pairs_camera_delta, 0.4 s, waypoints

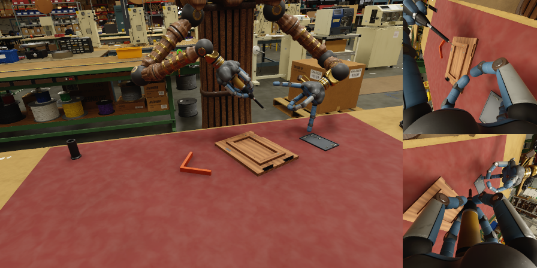R 216 -200 1168, 72 64 26, 45 -14 -88, 24, tips 0 -22 179, 24 -3 178, 3 21 178, -20 3 178. L 433 -121 1206, -78 61 16, 1 -24 97, 9, tips 0 14 163, 146 0 157, 0 -14 163, -146 0 157. Base. Camera 589, -5 -89 -44

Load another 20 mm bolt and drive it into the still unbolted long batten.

R: position x=-45 y=+48 z=-49 rotation rx=-1.6 ry=-15.2 rz=+18.0 grip=-15 thumb thumb_x=+1 thumb_y=+26 thumb_z=-16 index index_x=-37 index_y=+2 index_z=-25 middle middle_x=-2 middle_y=-38 middle_z=-27 ring ring_x=+37 ring_y=-4 ring_z=-27 | L: position x=+23 y=+15 z=-4 rotation rx=-19.3 ry=+22.9 rz=-1.5 grip=+1 thumb thumb_x=+0 thumb_y=+0 thumb_z=+0 index index_x=+0 index_y=+0 index_z=+0 middle middle_x=+0 middle_y=+0 middle_z=+0 ring ring_x=+0 ring_y=+0 ring_z=+0 | base forward=+0 left=+0 turn_left=+0.0
